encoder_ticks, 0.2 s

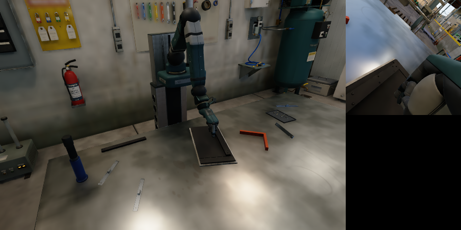R joints 8 43 124 -32 0, 573 -57 63, 14 -2 -99, 98 -13 14, 0, tips 21 44 80, 18 48 125, 6 44 74. Torso joints 645. Base. Camera 1212 -543 600, -81 35 -47, 42 91 -5
2139,2539,3461,1679,2044,0,21,44,80,18,48,125,6,44,74,645,0,0,2048

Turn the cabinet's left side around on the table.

2085,2528,3514,1638,2046,0,21,44,81,17,48,125,6,44,74,645,0,0,2048
